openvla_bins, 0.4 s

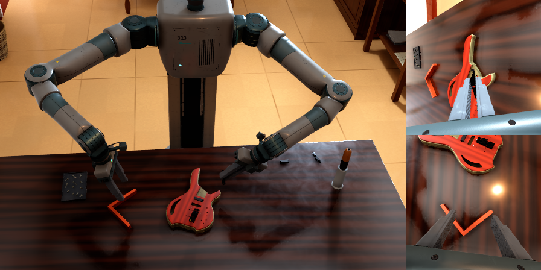R -294 194 1801, 28 69 67, -4 71 -70, 76. L 84 158 1907, -66 46 59, 75 33 57, 11. Base. Camera 1547, 3 -72 -69

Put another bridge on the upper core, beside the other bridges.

193 92 136 123 145 127 152 55 126 103 108 108 179 0 128 128 128
